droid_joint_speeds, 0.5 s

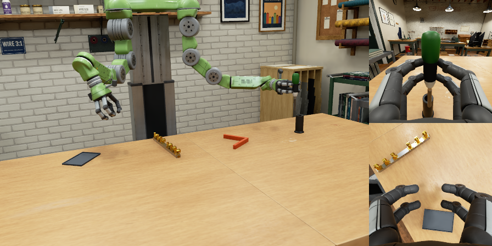R joints 32 -9 68 53 82 -142 63, 502 -335 943, 22 36 -91, 86 -51 1, 40, tips 18 -28 130, 18 28 131, -18 28 131, -18 -28 131. L joints 62 1 35 51 113 -75 17, 535 577 985, 100 -2 1, -2 -100 -1, 22, tips 18 18 145, 18 -19 145, -18 -19 146, -18 18 145. Torso joints 732. Base. Camera 1858 -519 1242, -91 34 -25, 36 93 -5

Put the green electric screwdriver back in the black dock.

[0.00, -0.01, 0.01, 0.00, 0.00, 0.00, 0.00, 0.68, 0.000, 0.000, 0.000, 0.000, 0.000, 0.000, 0.000, 0.000, 0.000, 0.000, 0.000, 0.000, -0.12, 0.20, -0.14, -0.16, 0.02, 0.16, -0.18, 0.95, 0.000, 0.000, 0.000, 0.000, 0.000, 0.000, 0.000, 0.000, 0.000, 0.000, 0.000, 0.000, 0.000, 0.000, 0.000, 0.000]
